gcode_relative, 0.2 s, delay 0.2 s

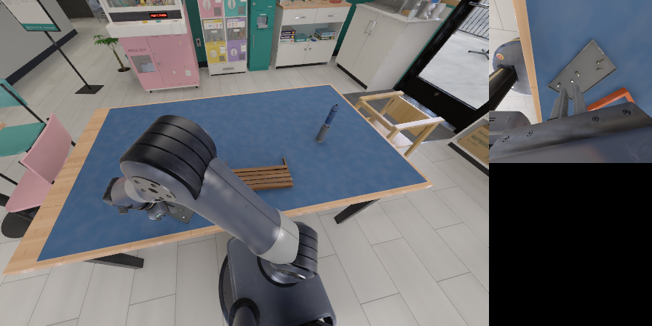R 307 367 66, 11 -27 -96, 91 41 -1, 12. Base. Camera 13 140 687, 59 -12 -80, -20 -98 0

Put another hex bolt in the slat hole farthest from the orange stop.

G91 G1 X1.6 Y-2.8 Z-4.2 A-9.7 B-4.4 C0.8 S12.0
